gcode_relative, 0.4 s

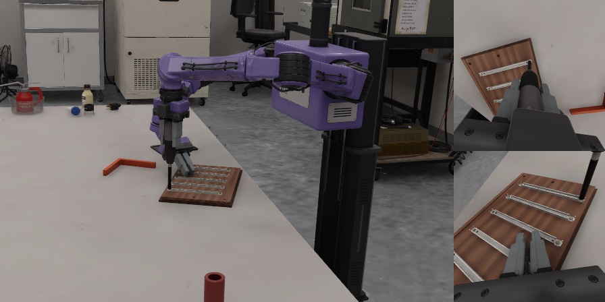R 508 36 33, -14 84 -53, 99 17 0, 10. L 600 138 166, 1 0 -100, 57 -82 1, 32. Base. Camera 1130 1771 667, -38 -88 -29, -92 39 4

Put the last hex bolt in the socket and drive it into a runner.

T2 G91 G1 X0.3 Y0.4 Z-1.7 A0.0 B0.0 C0.0 S21.9
